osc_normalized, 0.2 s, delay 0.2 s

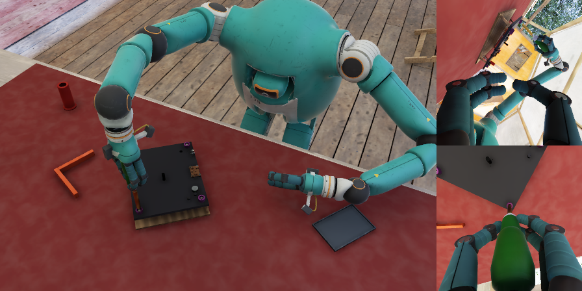R 690 -161 187, 2 2 -100, 35 94 2, 19, tips 0 -18 145, 12 20 146, -12 16 146. L 466 124 106, 25 -97 0, 58 15 80, 8, tips 0 13 130, 12 -12 130, -12 -12 131. Base. Camera 1152 301 918, -64 -31 -70, -44 90 1

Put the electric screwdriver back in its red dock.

[-0.128, -0.212, 0.045, 0.000, 0.000, 0.000, 0.94, 0.000, 0.000, 0.000, 0.000, 0.000, 0.000, 0.000, 0.000, 0.000, 0.000, 0.000, 0.000, 0.000, 0.000, 0.000, 0.87, 0.000, 0.000, 0.000, 0.000, 0.000, 0.000, 0.000, 0.000, 0.000, 0.000, 0.000, 0.000]
